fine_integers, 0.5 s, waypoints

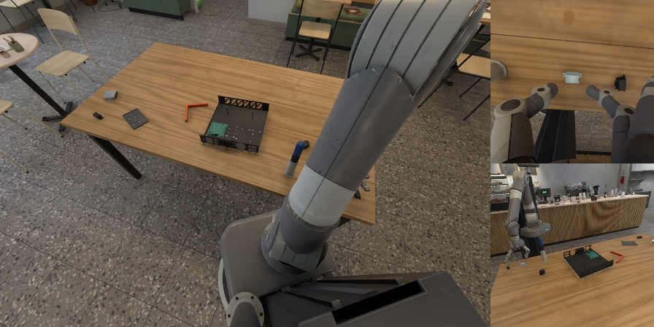R 274 -335 88, 0 0 -100, -54 -84 0, 49, tips 0 -37 176, 30 122 160, 0 35 178, -30 122 160. Base. Head -15 58. Camera 6 139 800, 51 -14 -85, -26 -97 0
27387,-33497,8767,30115,-8919,16,4890,0,-3722,17587,3034,12188,15952,0,3498,17817,-3034,12187,15953,0,0,0,-2644,10138

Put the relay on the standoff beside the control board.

27378,-33574,3045,30118,-8922,15,4960,0,-3777,17524,3034,12599,15542,0,3566,17801,-3034,12598,15543,-12,0,-2,-2671,10142
